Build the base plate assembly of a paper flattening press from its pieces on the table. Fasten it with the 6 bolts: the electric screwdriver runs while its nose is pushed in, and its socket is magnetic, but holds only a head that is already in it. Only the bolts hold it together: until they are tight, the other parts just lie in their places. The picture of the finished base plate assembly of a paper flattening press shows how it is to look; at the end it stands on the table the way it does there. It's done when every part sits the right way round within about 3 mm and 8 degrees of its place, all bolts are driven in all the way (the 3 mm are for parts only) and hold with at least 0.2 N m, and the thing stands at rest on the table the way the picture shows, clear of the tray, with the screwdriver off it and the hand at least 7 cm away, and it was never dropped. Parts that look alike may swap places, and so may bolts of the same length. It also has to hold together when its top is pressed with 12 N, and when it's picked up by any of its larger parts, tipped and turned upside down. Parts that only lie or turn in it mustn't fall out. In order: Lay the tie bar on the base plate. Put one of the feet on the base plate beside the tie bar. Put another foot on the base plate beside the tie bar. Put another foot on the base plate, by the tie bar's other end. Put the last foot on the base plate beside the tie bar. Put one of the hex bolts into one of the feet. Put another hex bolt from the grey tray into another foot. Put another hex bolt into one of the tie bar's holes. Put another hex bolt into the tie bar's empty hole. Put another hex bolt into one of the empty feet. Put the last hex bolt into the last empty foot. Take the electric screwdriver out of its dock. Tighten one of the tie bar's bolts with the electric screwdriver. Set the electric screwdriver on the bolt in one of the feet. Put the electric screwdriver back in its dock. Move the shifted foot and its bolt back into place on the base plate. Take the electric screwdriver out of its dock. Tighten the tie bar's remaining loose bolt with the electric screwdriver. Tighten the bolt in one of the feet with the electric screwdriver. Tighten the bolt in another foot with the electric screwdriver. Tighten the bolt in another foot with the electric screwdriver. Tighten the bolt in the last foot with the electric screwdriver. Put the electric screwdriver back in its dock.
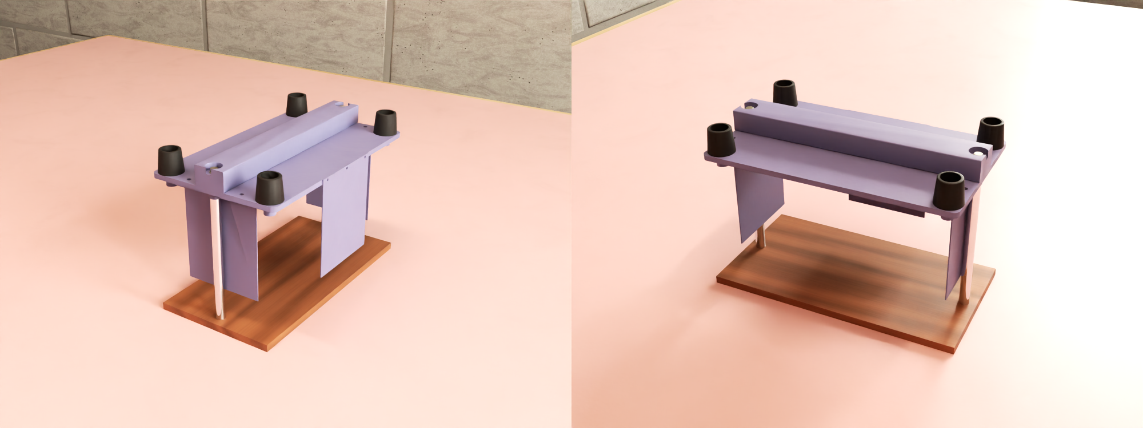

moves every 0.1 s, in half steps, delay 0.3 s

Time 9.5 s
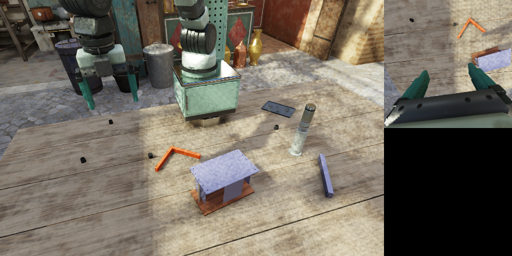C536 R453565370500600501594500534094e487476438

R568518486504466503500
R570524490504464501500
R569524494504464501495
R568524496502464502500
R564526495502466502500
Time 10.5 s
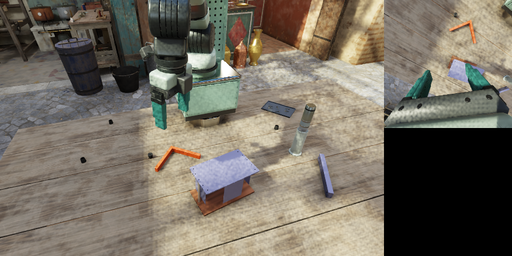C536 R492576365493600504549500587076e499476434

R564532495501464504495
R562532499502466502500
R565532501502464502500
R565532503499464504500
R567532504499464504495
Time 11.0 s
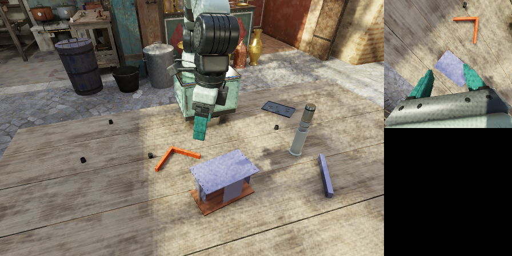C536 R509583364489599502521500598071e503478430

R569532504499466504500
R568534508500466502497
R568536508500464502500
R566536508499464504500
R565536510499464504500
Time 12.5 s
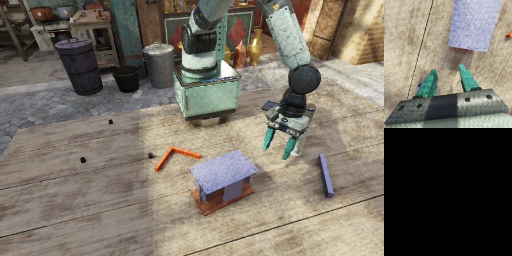C536 R567616373485598484424499565053e536495415

R565554524498466502500
R557552520496470501500
R546548516496476499500
R532538511498484500500
R521528508500490500503
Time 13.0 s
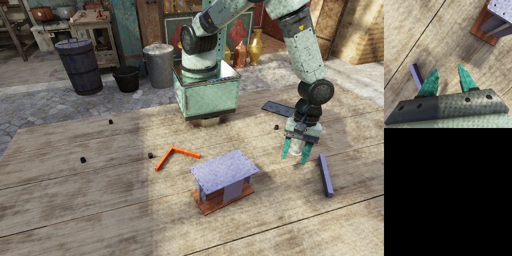C536 R584630378490597477407499538048e551505415

R507516504
R502504500500498500495
hold
R500500500
hold
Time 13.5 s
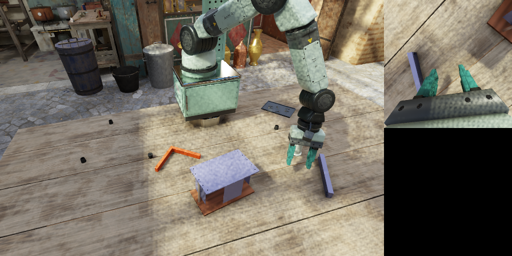C536 R589636380492597476404500529051e556510415

hold
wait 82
R502498500502502498500
R508494500507502497503
R516492499513500497500
R522492501520500494495
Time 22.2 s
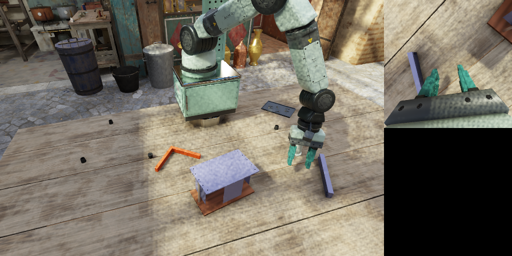C536 R590636380492597476405500530046e555510414

R529492500526500491500
R535492501531500490491
R537494500533500489500
R537498500533500489500
R537500500533500489500
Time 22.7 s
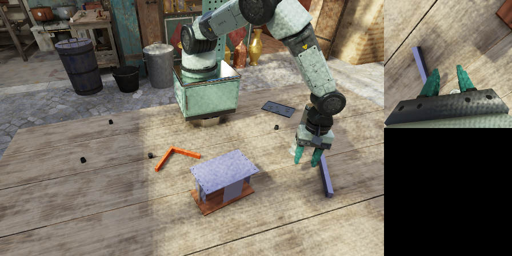C536 R595634380497600493405500530040e547514407

R537502500533500489496
R539506500533500489500
R538510502533500489500
R536514503533500490500
R536518502531500490497
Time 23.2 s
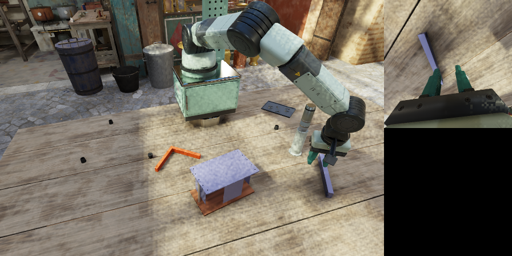C536 R606634380508597525405500530036e540530396

R533526501526500491507
R520534500520500494500
R512538501513500495500
R506536499507500497500
R504528499
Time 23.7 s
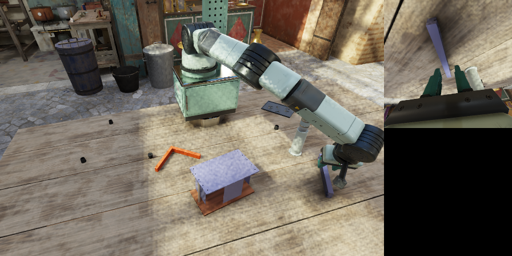C536 R615640381516584552404499530033e547558395

R502520500
R500510500
hold
hold
R500500500500502500467
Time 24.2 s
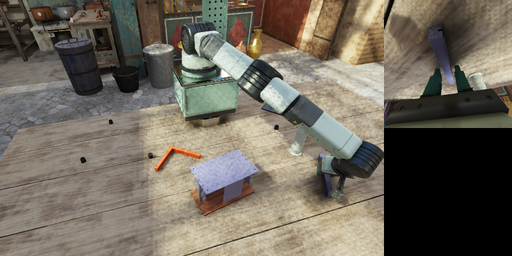C536 R616647381517582555404500529033e550566398

hold
hold
hold
hold
hold
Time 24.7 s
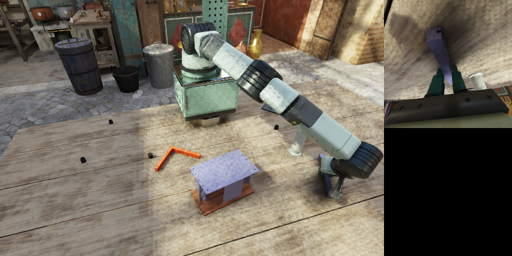C536 R616647381517582554405500530016e549566397

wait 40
R500494500
R500484502
R501462506498500500500
R502438509496502501500
R507424518491506504500
R512420529485508505500
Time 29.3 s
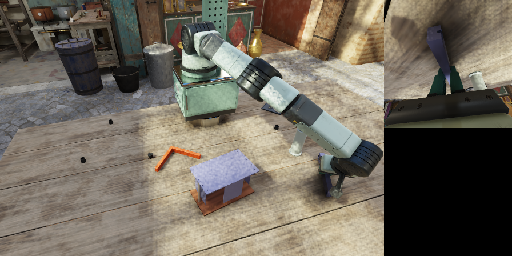C536 R616644382517583554405500530016e548562396

R515424538478510508500
R514436540473512511500e500394520
R517450546471514512500
R518462551473516513500
R518468551472516515500
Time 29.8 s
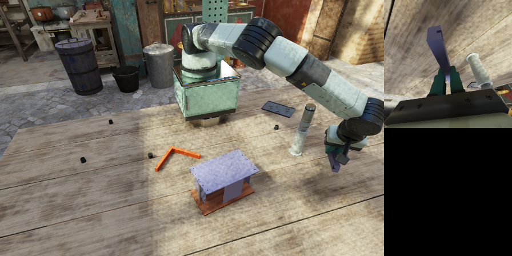C536 R620624390515592536408500539016e544533397

R520472551470516516500
R516478550472516517500
R513482548474514519500
R513484548474514519500
R514484552474516519500
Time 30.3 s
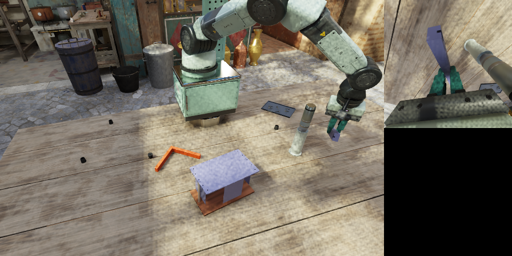C536 R624617403507599510414501551016e553515410

R510488549473516521500
R512492550473516521500
R510494549475516521500
R507496546475514523500
R506498548477514524500
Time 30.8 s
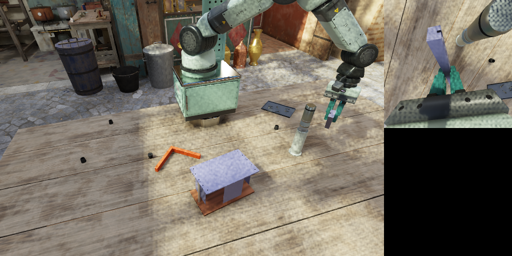C536 R627614416488598485423500564016e569506431

R507500546477516524500
R507502546479516524500
R506506550478514526500
R506510548478514526500
R505512546480516526500
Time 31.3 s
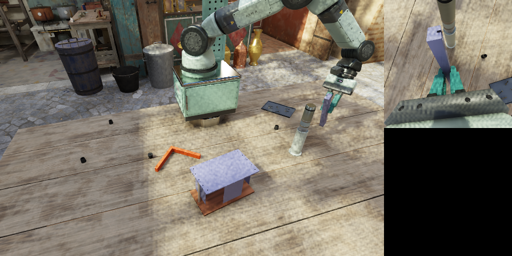C536 R629615431461586466434500575016e586516452

R502518541482516527500
R500528541483514525500
R498536536485512521500
R499538524490508516500
R499532514494504511500
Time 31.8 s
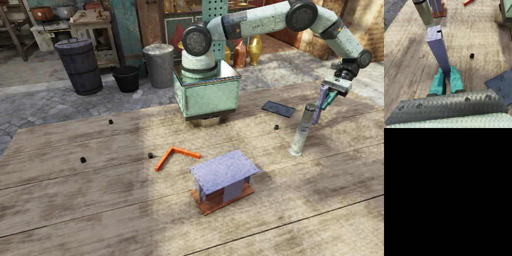C536 R630620443436566459446500584016e598539466

R499522506497502505500
R500510502
R500502500500500502500
hold
hold
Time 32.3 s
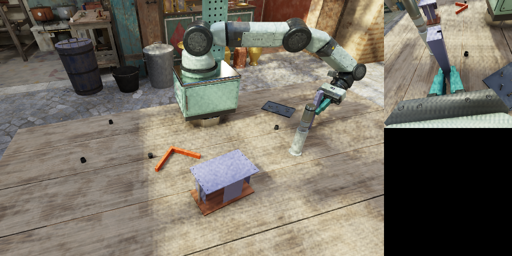C536 R630627447429558459450500587016e600554470

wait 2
R500498500
R500500500
R500504500
R500506500
R498504500
R500502500
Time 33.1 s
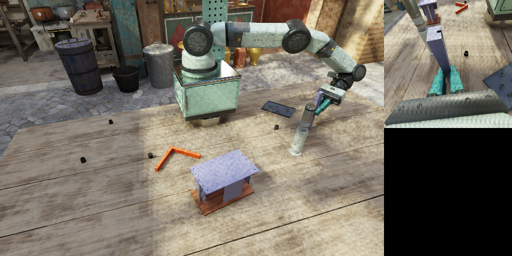C536 R630628447429557459450500586016e600555470

R500502500
R500502500
R500498500
hold
hold
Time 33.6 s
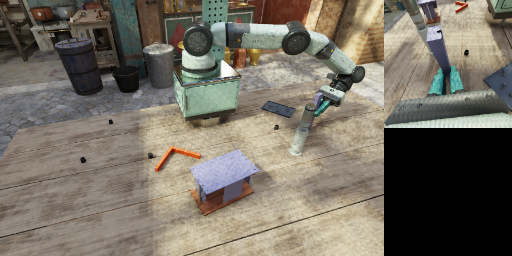C536 R630629447429557459450500586016e600556471

hold
hold
hold
R500500500500500500531
hold
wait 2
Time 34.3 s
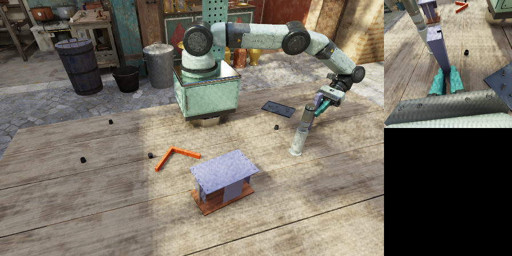C536 R630629447429557459450500586016e600556471

hold
hold
hold
hold
hold
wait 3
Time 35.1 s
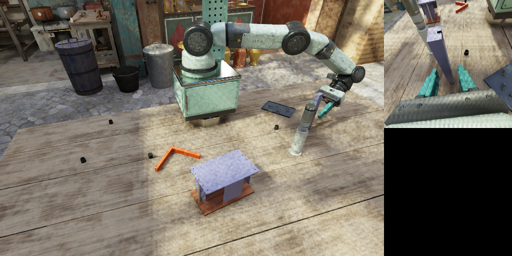C536 R630629447429557459450500586047e600556471

hold
R500500500500496500500
R500500500500490500500
R500500502500482500500
R500500500500474500500
R500500500500468500500
R500500502500464500500
R499500504500462500500
R500500502500464500500
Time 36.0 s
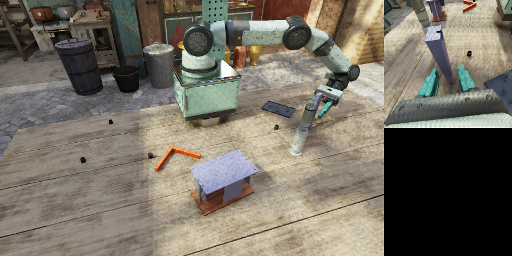C536 R630629447437557448437500577047e600548474

R500500502500464500500
R500500500500462500500
R500500502500462500500
R500500502500464500500
R500500500500464500500
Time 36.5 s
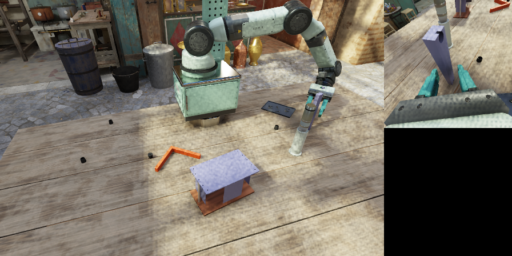C536 R630630447459557429414500550047e598536479

R500500502500462500500
R498500502500462500500
R498500502500464500500
R500500500500464498500
R500500500500464500500
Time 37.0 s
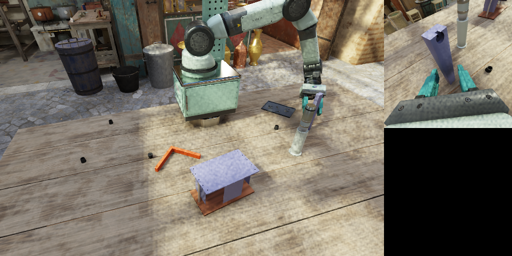C536 R629630448486557419401500516047e595526484

R498500500500464500500
R498498500500464500500
R498500500500464500500e491480502
R498500500500464500500
R498500498500466500500
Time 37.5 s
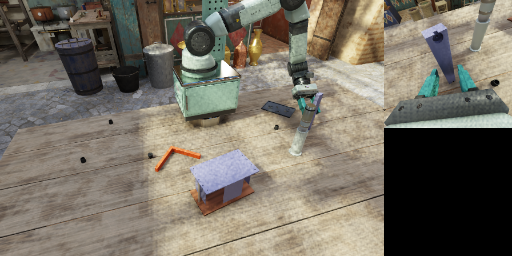C536 R629630447515557419402500481047e592519489

R498500498500472500500
R498502500500482500500
R500502502500488500500
R500500502
hold
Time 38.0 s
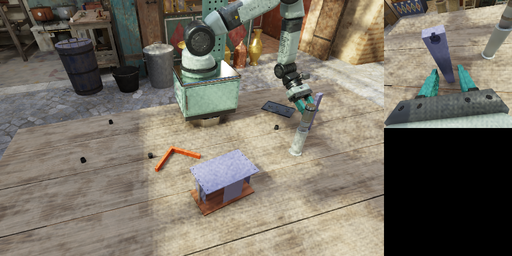C536 R629630447537557427411500455047e591516489

hold
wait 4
R500500500500500500460
R500500500500500500460
R500500500500500500460
R500500500500500500468
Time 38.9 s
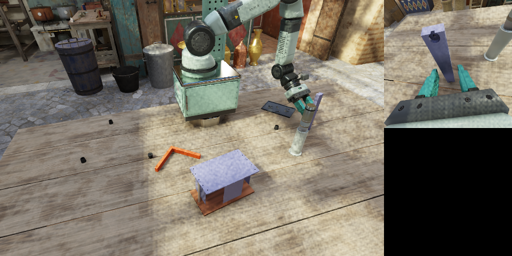C536 R628630448541557429413500450047e591516488

hold
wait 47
R500498498
R500490498
R498474498
R497450495502502500500
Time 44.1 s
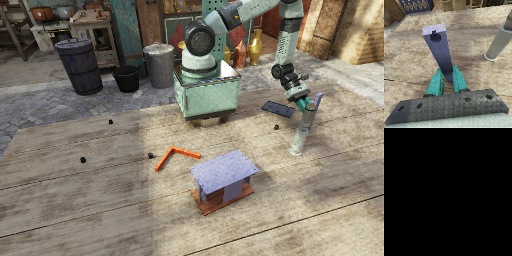C536 R629630448541557429414500450025e591516488

R493428492504504501500
R492414488507506504500
R489410483513508507500
R485408474517510508500
R478414469520514510500
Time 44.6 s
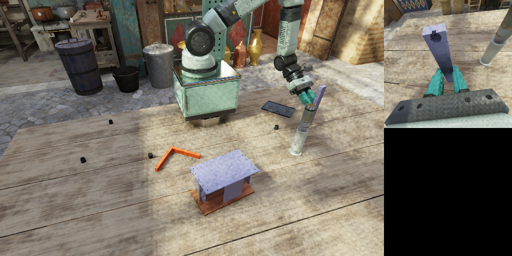C536 R627618446539560430413500452025e585506486

R471420461526516512500
R466428458529516510500
R466438458527518510500
R466446458527520510500
R466452458529520508500
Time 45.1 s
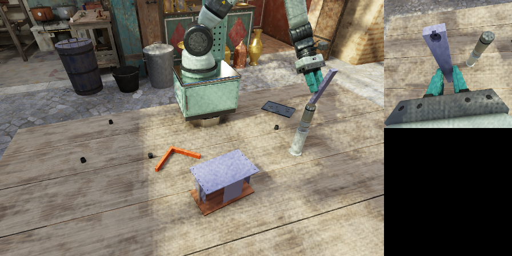C536 R621595438524577441407500463025e565483476

R464454456529520506500
R464460456529520506500
R462466457528522504500
R456466454528524502500
R454468456526522501500
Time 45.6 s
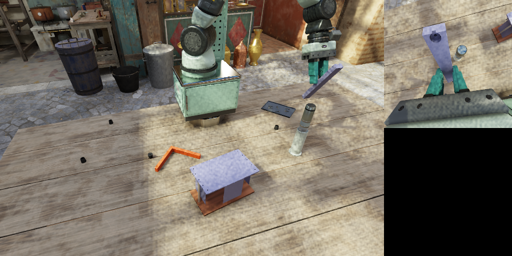C536 R610582425506593464402500482025e546474461

R449468451526524501500
R446470448524526501500
R441478449521528498500
R435482448517530497500
R434486443511534498500
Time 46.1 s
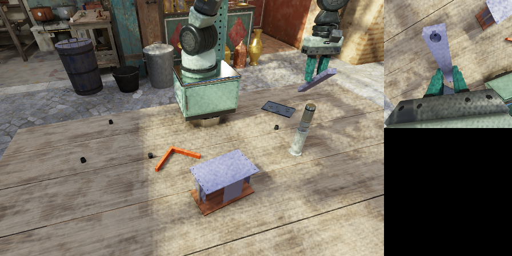C536 R598574413500599488400500503025e537472454

R433488441506534499500
R428492442506534499500
R428496444507534497500
R426500444509534496500
R427504448511532494500
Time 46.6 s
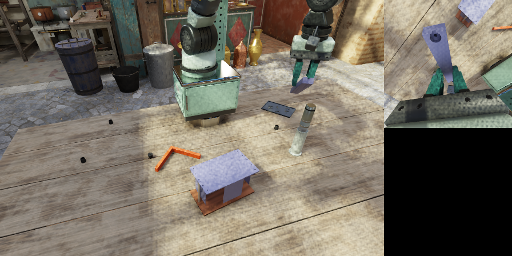C536 R580571398500600501406500533025e529472448

R430510453514532491500
R431518457515530489500
R435524460517528487500
R438526465517528485500e475520454
R438532466516528483500
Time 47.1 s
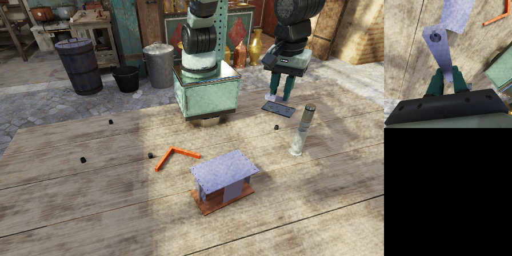C536 R558574383510599512423500564025e521474439

R439538469514526481500
R433546470514524481500
R436552472514522481500
R442564474514522481500
R452574478512520482500
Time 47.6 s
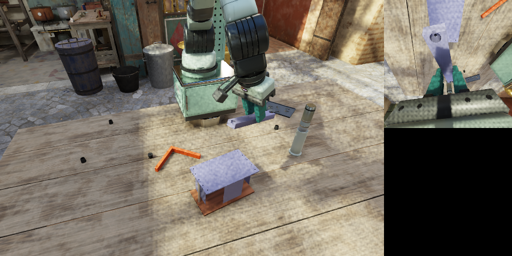C536 R542583375529593522440500580025e514479428

R461584482507516485500
R470586488504510489500e466562446
R479578492504506493500
R489558496503504496500
R494536499
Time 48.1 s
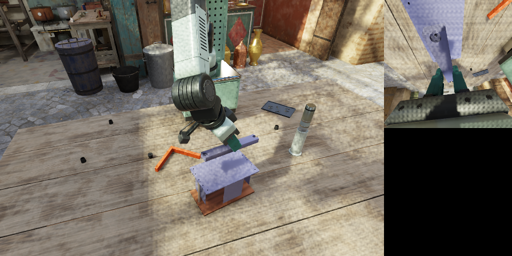C536 R529604369548584525455500589025e500493412

R498516500
R498506500
hold
hold
hold
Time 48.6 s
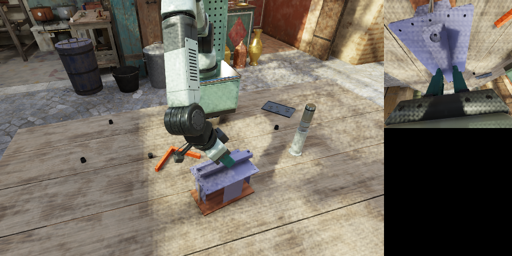C536 R527616368551582525457500590025e496504404

R500496498500500498500
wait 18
R498498500
R497500495
R497500493
R497498493
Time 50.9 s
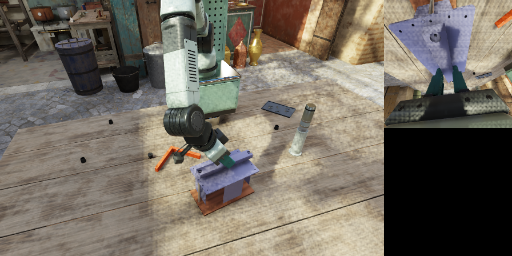C536 R526616368552582525457500590025e495504404

R497498493500498500500
R499500496
R500500500
R500500500
hold
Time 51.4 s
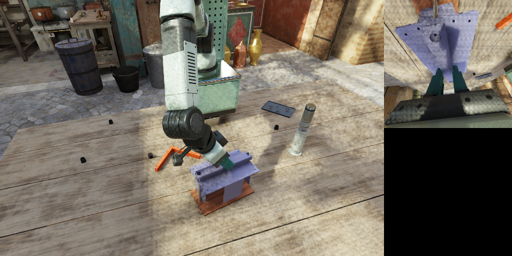C536 R526617366551582525456500590025e495506403

R502500500
hold
R500498502
R496498501
R496500499
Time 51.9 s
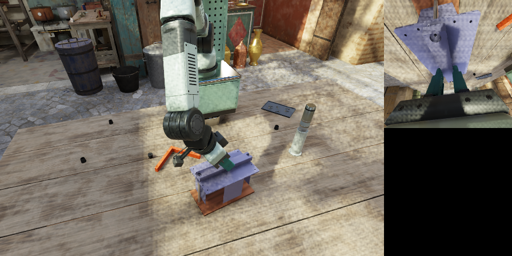C536 R526617366551582525456500590025e495506403

R496500497
R499498496
R501498496
R502500498
R502500500
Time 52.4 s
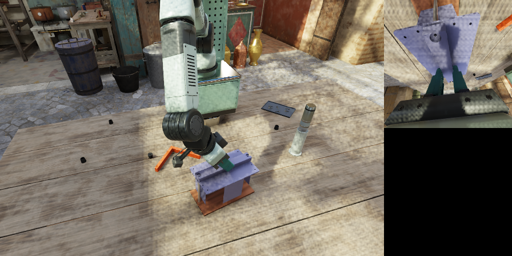C536 R526618366551582525456500590025e495506403

R502498502
R501498504
R498500502
hold
hold
